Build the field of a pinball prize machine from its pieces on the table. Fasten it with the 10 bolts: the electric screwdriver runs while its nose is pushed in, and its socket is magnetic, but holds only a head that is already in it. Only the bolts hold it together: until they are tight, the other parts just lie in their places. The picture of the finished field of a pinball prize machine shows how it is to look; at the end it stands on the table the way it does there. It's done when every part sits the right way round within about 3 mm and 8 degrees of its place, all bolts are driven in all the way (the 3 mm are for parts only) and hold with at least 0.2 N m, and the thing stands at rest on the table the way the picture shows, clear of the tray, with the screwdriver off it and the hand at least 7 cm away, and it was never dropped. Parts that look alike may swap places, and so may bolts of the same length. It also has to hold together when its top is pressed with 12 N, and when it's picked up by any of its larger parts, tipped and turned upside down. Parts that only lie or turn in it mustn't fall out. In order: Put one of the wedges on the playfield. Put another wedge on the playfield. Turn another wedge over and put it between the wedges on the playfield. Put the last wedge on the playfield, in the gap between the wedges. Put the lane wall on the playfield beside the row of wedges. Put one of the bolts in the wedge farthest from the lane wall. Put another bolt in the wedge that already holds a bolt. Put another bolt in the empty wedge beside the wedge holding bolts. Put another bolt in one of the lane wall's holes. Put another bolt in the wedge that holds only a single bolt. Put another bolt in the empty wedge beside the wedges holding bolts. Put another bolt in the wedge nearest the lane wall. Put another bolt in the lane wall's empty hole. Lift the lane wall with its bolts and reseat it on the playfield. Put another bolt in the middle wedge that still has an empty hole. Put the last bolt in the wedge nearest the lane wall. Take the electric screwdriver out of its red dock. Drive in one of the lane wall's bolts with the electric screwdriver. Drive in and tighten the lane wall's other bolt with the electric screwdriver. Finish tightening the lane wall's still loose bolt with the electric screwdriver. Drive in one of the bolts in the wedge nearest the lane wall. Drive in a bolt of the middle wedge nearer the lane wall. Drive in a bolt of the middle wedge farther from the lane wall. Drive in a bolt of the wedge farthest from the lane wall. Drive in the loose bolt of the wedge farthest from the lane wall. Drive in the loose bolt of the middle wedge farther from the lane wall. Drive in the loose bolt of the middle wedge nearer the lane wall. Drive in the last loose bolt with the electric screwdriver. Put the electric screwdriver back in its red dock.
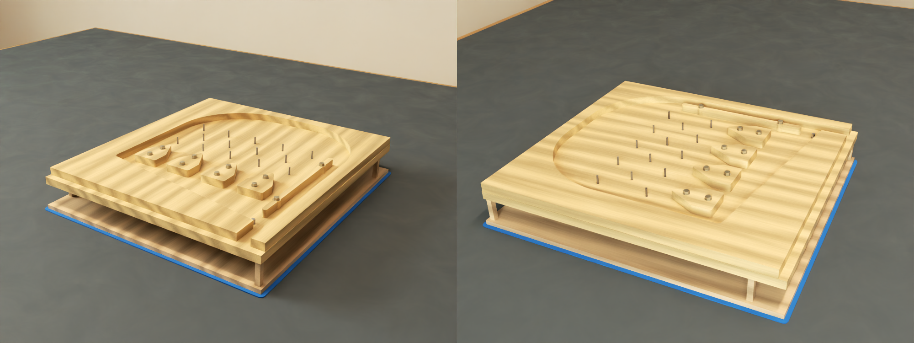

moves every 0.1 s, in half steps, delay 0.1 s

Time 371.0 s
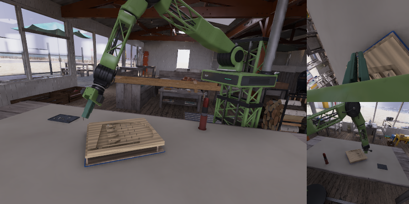C516 R424573409474582448509555583006e491419465

R540502468511468512500
R538502467511468512500
R538504467512468510500
R540504468512466510500
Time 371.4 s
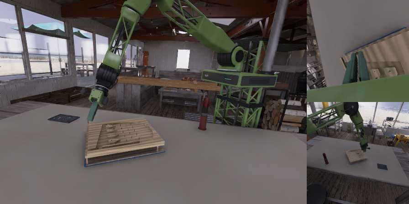C516 R433573402479584450483547586006e495418458

R541504467511466512500
R540506468510466511500
R540506468510466511500
R540508468510466511500
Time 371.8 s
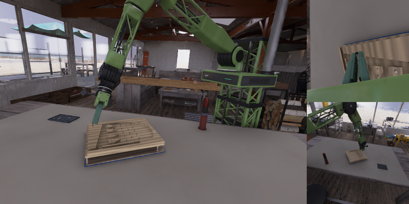C516 R441574395484586452458538582006e498417452

R540508468510468511500
R541510467508466513500
R540510468508466513500
R540512468510466511500
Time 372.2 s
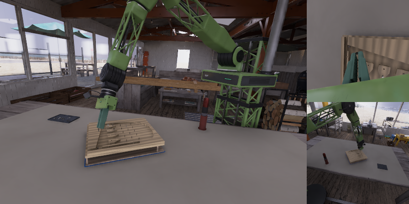C516 R450576389488588455436528571006e502417446

R537516469508468510500
R533520471508470510500
R530522476506474509500
R524520482505480508500
